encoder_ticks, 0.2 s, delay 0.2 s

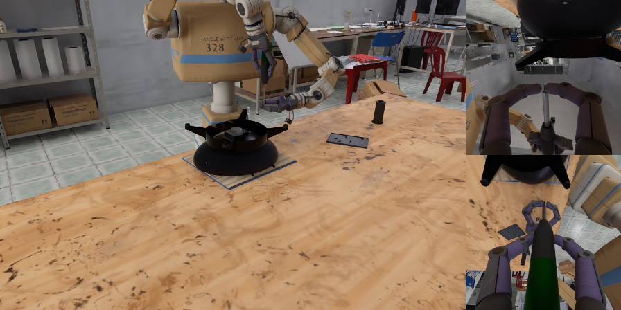R joints 130 -5 -116 79 -40 49 -6, 370 52 272, -14 32 -94, -93 -36 1, 25, tips 0 -21 145, 0 21 146. L joints 28 42 -54 101 -22 26 -52, 368 41 142, 18 -98 0, 98 18 0, 5, tips 0 11 130, 0 -10 130. Torso joints 457. Base. Camera 1518 -424 542, -86 26 -43, 30 96 0
3524,1990,724,2951,1597,2603,1975,25,0,-21,145,0,21,146,2368,2525,1429,3198,1801,2349,1457,5,0,11,130,0,-10,130,457,0,0,2048

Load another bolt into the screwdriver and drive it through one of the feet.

3537,1988,728,2941,1592,2623,1974,11,0,6,132,0,-17,125,2368,2525,1429,3198,1801,2349,1457,6,0,11,130,0,-10,130,457,0,0,2048
